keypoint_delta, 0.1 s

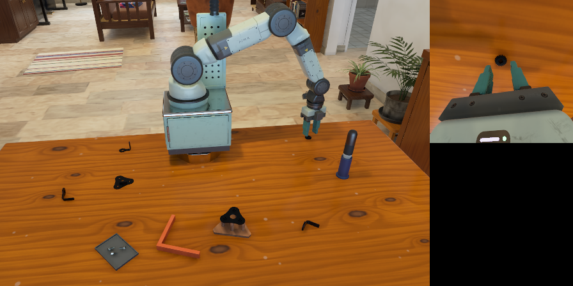R 412 775 1278, 0 100 0, 92 0 40, 40. Camera 817, -1 55 84, 100 1 0

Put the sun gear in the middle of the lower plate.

R499515499504500494497500506
